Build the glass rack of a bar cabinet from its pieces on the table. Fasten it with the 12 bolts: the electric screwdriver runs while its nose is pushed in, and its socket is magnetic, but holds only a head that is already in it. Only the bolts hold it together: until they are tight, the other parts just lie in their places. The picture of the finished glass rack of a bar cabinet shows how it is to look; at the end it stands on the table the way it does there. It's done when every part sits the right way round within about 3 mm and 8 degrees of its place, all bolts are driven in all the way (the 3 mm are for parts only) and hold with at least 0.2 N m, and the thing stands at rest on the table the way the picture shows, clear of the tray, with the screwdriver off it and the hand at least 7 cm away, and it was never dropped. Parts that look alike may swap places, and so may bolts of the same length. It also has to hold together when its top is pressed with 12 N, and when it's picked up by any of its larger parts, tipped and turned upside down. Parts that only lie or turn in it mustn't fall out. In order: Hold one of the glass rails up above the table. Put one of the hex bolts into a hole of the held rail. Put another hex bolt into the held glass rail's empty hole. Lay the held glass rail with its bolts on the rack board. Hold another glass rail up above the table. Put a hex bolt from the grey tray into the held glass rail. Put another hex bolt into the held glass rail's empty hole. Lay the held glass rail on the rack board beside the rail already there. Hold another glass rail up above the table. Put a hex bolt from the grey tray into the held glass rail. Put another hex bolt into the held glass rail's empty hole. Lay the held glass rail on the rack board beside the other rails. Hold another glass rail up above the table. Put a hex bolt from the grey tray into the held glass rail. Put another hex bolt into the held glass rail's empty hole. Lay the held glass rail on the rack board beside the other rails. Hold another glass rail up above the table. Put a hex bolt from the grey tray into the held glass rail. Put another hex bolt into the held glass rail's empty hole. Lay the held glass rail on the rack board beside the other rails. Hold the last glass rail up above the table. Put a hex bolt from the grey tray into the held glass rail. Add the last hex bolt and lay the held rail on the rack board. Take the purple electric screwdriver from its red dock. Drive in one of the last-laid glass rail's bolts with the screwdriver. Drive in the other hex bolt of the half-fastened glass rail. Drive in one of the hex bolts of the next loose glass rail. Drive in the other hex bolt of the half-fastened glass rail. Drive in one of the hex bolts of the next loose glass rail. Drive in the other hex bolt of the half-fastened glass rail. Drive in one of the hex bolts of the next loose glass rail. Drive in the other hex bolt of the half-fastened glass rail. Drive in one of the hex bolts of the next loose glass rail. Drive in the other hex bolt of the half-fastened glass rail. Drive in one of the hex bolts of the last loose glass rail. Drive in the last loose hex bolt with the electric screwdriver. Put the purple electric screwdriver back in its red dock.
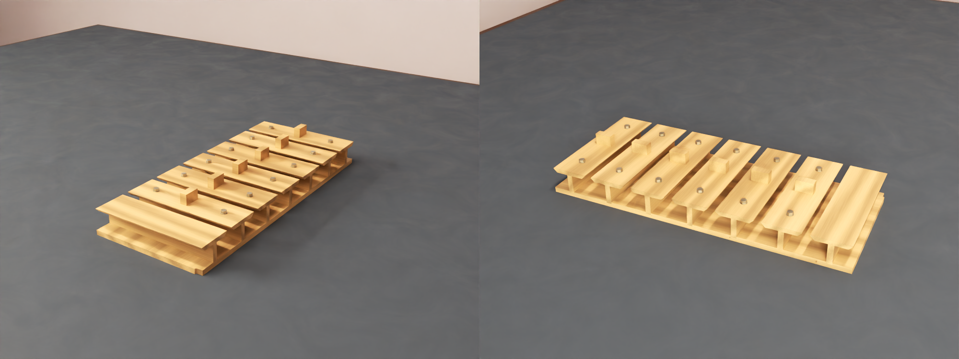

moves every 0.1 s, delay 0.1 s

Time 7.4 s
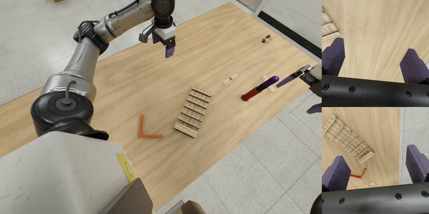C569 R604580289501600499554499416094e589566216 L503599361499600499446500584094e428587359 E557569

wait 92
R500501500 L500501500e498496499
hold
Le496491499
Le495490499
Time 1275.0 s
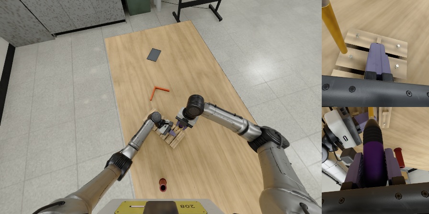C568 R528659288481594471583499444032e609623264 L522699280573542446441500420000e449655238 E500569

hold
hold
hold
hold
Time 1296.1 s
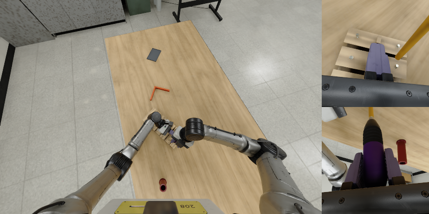C569 R524662260470593479582514444032e614633246 L526701275573542446441500419000e453657233 E500569

hold
hold
hold
hold
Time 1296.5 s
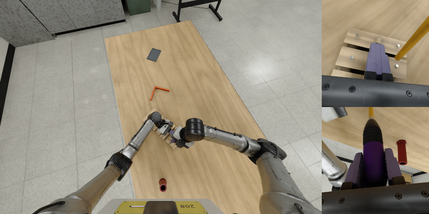C569 R524662260470593480582514444032e614633246 L526701275573542446441500419000e453657233 E500569

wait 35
R499500500
R496501501
R494502501
R494503501
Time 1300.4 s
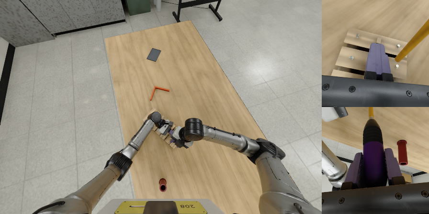C569 R522662261470593480582514445032e613634247 L526701275573542446441500419000e453657233 E500569

R496503501
R497503501
R498502501
R499501500
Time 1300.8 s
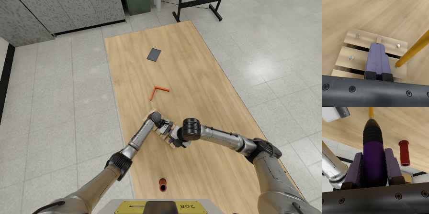C569 R521664261470593480582514444032e611635247 L526701275573542446441500419000e453657233 E500569

hold
hold
hold
Re497505495
hold
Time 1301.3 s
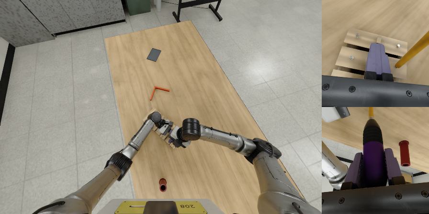C569 R521664261470593480582514445032e611636246 L526701275573542446441500419000e453657233 E500569

hold
hold
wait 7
R500500500
R501501500
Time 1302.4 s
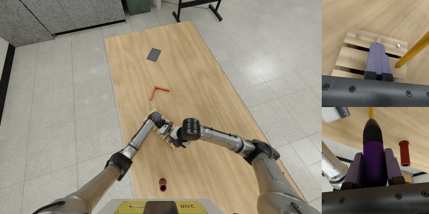C569 R521664261470593480582514444032e611637246 L526701275573542446441500419000e453657233 E500569

R501502500
R500503500
R498503500
R498505501
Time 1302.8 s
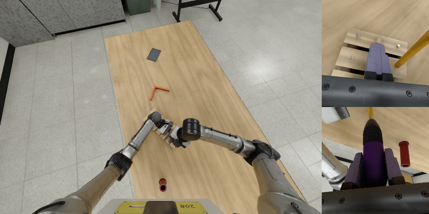C569 R521665261470593480582514444032e611637245 L526701275573542446441500419000e453657233 E500569

R499505501
R499504501
hold
R498503502501500499500
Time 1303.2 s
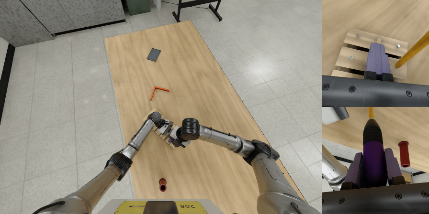C569 R521665261470593479582514445032e610637245 L526701275573542446441500419000e453657233 E500569

R497503503499500498500
R496502504499500497500
R496501504499500497500
R496501503499500498500
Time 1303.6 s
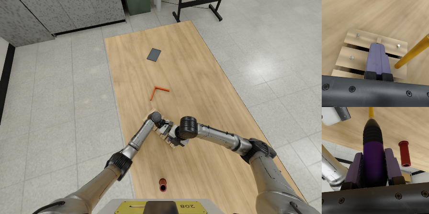C569 R519665263474594477583509445032e607637248 L526701275573542446441500419000e453657233 E500569

R496501503499501498500
R495501503499501497500
R495502503499500497500
R495502504499500498500
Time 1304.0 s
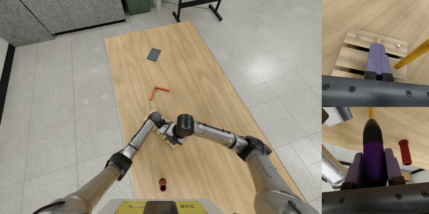C569 R517665264477594474583504444032e604638251 L526701275573542446441500419000e453657233 E500569

R495502504498500498500
R495502504499500498500
R495502503499500498500
R497502502
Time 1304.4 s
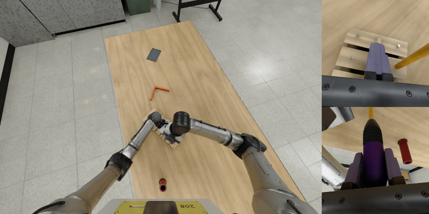C569 R516665265481594471583499444032e600638253 L526701275573542446441500419000e453657233 E500569

R498503501
hold
R500503500
R500503500
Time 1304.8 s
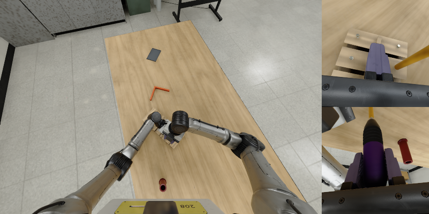C569 R515665265481594471583499444032e600638254 L526701275573542446441500419000e453657233 E500569

R500504500
hold
hold
hold
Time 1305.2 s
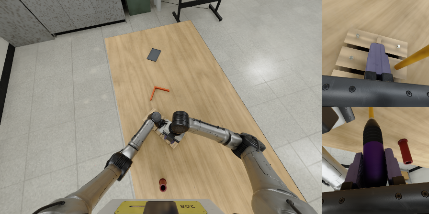C569 R516665265481594471583499444031e600638253 L526701275573542446441500419000e453657233 E500569

R499503500
hold
hold
hold
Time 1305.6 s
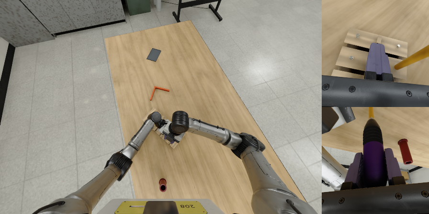C569 R515665265481594471583499444031e600638253 L526701275573542446441500419000e453657233 E500569

hold
R500504500
hold
hold
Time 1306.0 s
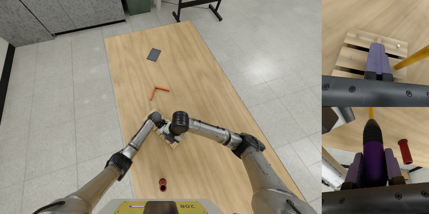C569 R516666265481594471583499444031e600638253 L526701275573542446441500419000e453657233 E500569

R499504501
hold
hold
hold
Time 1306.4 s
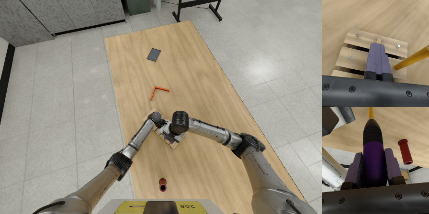C569 R516666266481594470583499444031e600638253 L526701275573542446441500419000e453657233 E500569

hold
hold
hold
hold
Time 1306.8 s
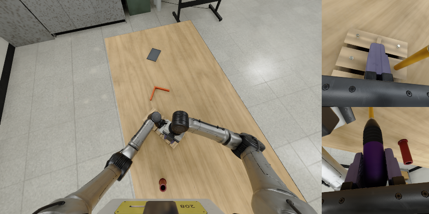C569 R515666266481594470583499444031e600638253 L526701275573542446441500419000e453657233 E500569

hold
R499503500
hold
hold
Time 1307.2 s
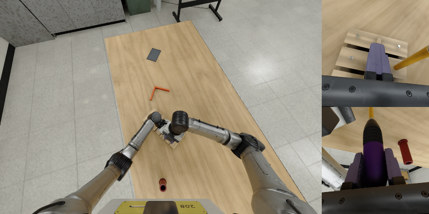C569 R515666265482594471583499444031e600638253 L526701275573542446441500419000e453657233 E500569

R499503500
hold
hold
hold
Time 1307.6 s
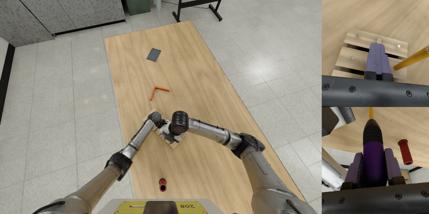C569 R515666265482594471583499444031e600638253 L526701275573542446441500419000e453657233 E500569

hold
hold
hold
hold
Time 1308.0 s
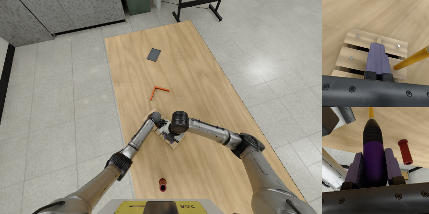C569 R515666265482594471583499444031e600638253 L526701275573542446441500419000e453657233 E500569

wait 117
R499501500
R499498500
R500495499
R502492497 L499501499
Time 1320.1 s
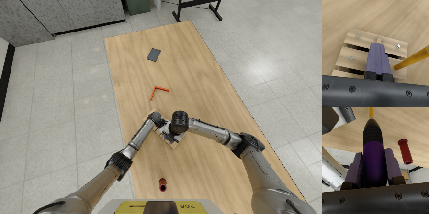C569 R515665265481594471583499444031e600638253 L526701275573542446441500419000e453657233 E500569

R506488494 L499500499
R510489491 L500498499
R514492487 L502497498
R517494484 L504496496
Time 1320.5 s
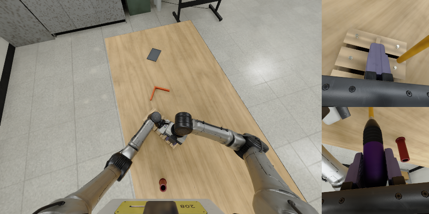C569 R519661262481594472583500444031e604637252 L526700275573543446441500420000e452657232 E500569

R517496484 L508495493
R514498487 L511495491
R510500491 L513498489
R506500493 L513500489
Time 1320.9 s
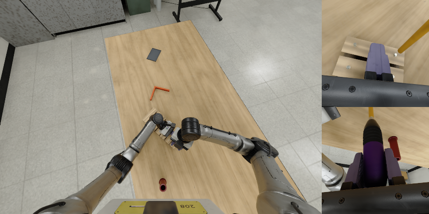C569 R525660256481594471583500444031e610636247 L530699271573543446441500420000e454658229 E500569

R504500496 L511502490
L509502492
L506502496
L503502498
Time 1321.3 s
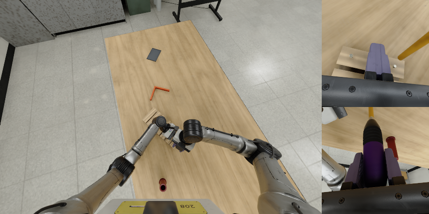C569 R526661255481594471583500444031e612636246 L534699267573543446441500420000e456658227 E500569

L500505500
L499507500
hold
hold
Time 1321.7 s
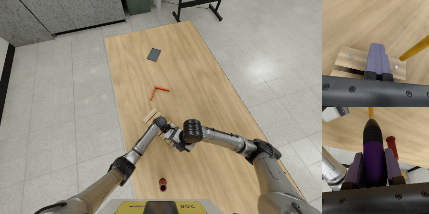C569 R526661255481594471583500444031e611636246 L534701267573543446441500420000e457658227 E500569

hold
hold
hold
hold
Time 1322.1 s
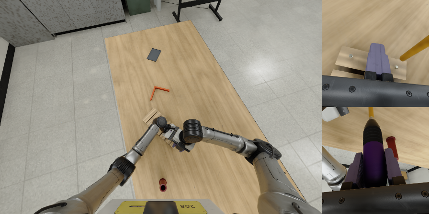C569 R526661255481594471583500444031e611636246 L534701267573543446441500420000e457658227 E500569

hold
hold
hold
hold
hold
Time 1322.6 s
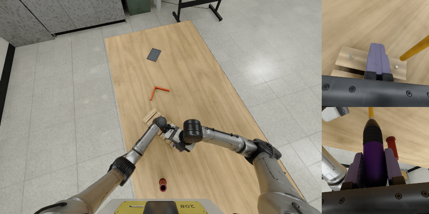C569 R526661255481594471583500444031e611636246 L534701267573543446441500420000e457658227 E500569

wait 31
R498500502
R496502505
R496503507
R497504506
R498504504
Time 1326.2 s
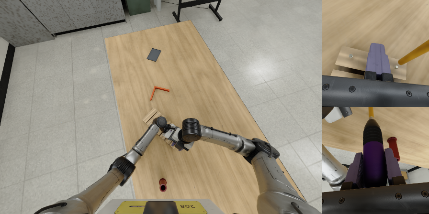C569 R525662257481594471583500444031e610636247 L534701268573543446441500420000e457658227 E500569

R499504502
R499502501
hold
hold
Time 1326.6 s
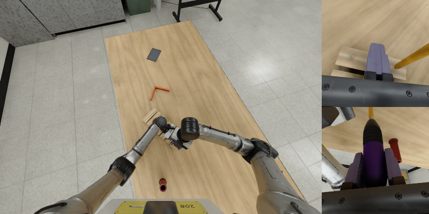C569 R524663258481594471583500444031e609637247 L534701267573543446441500420000e457658227 E500569

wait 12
R501499500
R501499499
R501499499501500501500
hold
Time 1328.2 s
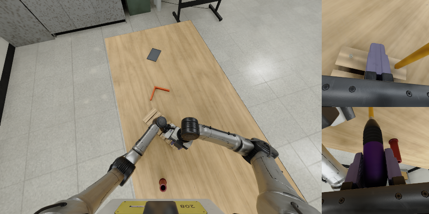C569 R524663258481594471583500444031e610636247 L534701267573543446441500420000e457658227 E500569

hold
hold
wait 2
Re498505495
hold
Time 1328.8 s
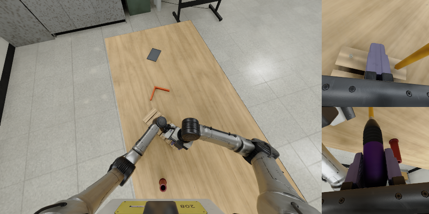C569 R525663258480594472583501444031e610637246 L534701268573543446441500420000e457658227 E500569

R500500499 L499502499
hold
hold
hold
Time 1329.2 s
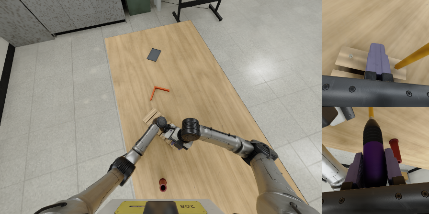C569 R525663257480594472583501444031e610638245 L534701267573542446441500420000e457658227 E500569

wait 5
R500500500
R500501500
R500502499
R500503500
R500503500
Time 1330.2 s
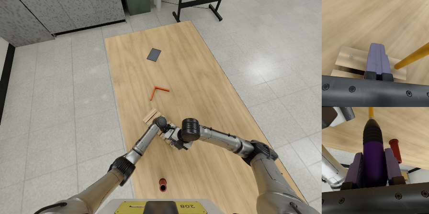C569 R525664257480594472583501444031e610638245 L534701267573542446441500420000e456658227 E500569

R500504500
R500504500
hold
R500503500
